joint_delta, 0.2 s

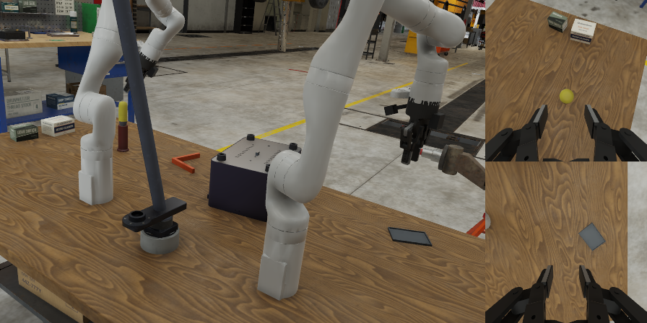R joints -22 12 1 96 0 72 102, 420 -481 291, 0 0 -100, 98 -20 0, 40. L joints -11 22 7 94 29 70 -108, 422 587 269, -20 45 -87, 92 40 0, 56. Camera -730 -706 627, 79 51 -35, 57 -82 10

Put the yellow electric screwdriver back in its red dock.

R499501500498498502502500 L502501489486501521494500
